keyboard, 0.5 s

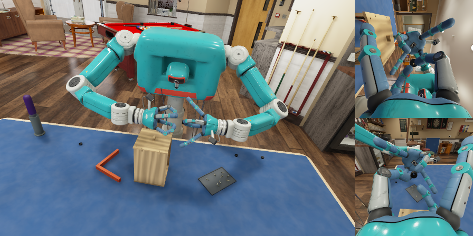R 43 416 603, 100 0 -8, -6 71 -70, 24, tips 0 -19 111, 96 0 109, 0 18 111, -96 0 108. L 67 415 601, -100 0 9, -6 -71 -70, 11, tips 0 12 111, 88 0 115, 0 -12 111, -92 0 112. Base. Camera 695, 6 55 83, 99 -11 0

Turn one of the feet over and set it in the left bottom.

R> d20 r2 s1 L> x4
